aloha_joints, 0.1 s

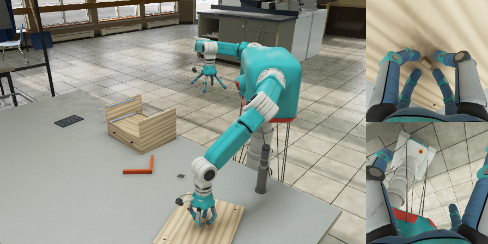R joints 91 34 -62 121 -81 98 33, 308 -53 1019, 1 0 -100, -31 -95 0, 123, tips 0 -68 123, 96 0 109, 0 68 123, -96 0 109. L joints 51 92 -97 61 -53 52 -51, 318 728 789, 0 0 -100, 95 -32 0, 32, tips 0 23 123, 23 0 123, 0 -22 123, -22 0 123. Torso joints 426. Base. Camera 316 1601 1588, 7 -90 -43, -100 -8 0
[0.894, 1.598, -1.692, 1.065, -0.929, 0.915, -0.899, 0.25, 0.000, 0.023, 0.123, 0.023, 0.000, 0.123, 0.000, -0.022, 0.123, -0.022, 0.000, 0.123, 1.581, 0.600, -1.078, 2.105, -1.417, 1.707, 0.579, 0.97, 0.000, -0.068, 0.123, 0.096, 0.000, 0.109, 0.000, 0.068, 0.123, -0.096, 0.000, 0.109, 0.426, 0.000, 0.000, 0.000]

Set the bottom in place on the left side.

[0.883, 1.592, -1.693, 1.068, -0.932, 0.893, -0.898, 0.25, 0.000, 0.023, 0.123, 0.022, 0.000, 0.123, 0.000, -0.023, 0.123, -0.022, 0.000, 0.123, 1.580, 0.600, -1.078, 2.106, -1.416, 1.707, 0.579, 0.98, 0.000, -0.069, 0.123, 0.096, 0.000, 0.109, 0.000, 0.068, 0.124, -0.097, 0.000, 0.108, 0.425, 0.000, 0.000, 0.000]
